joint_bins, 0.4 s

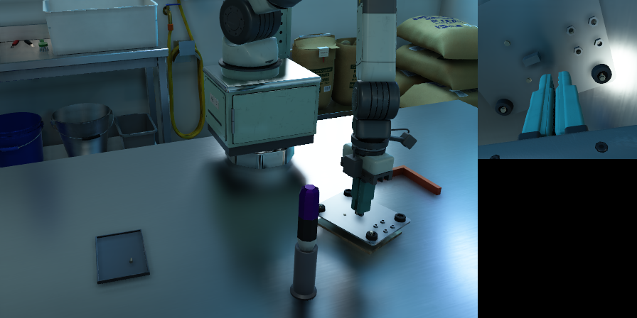R joints -24 51 -19 110 35 25 60, 449 37 840, 1 -2 -100, 99 15 0, 6. Camera 1160 -483 1364, -84 30 -44, 34 94 -1

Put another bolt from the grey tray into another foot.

71 141 104 110 95 130 139 0
